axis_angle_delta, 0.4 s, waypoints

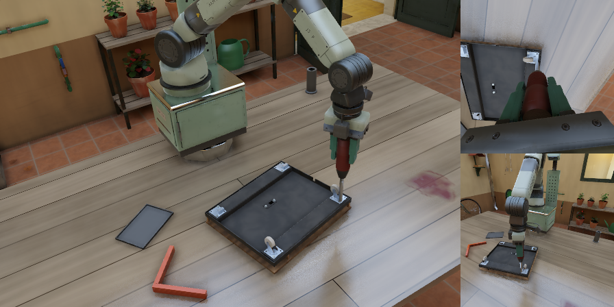R 522 158 199, 1 -1 -100, 87 50 0, 35. Camera 1191 -469 869, -73 35 -58, 48 87 -9

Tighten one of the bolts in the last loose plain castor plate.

position: 0.1 0.0 -0.1; gripper: 0.0
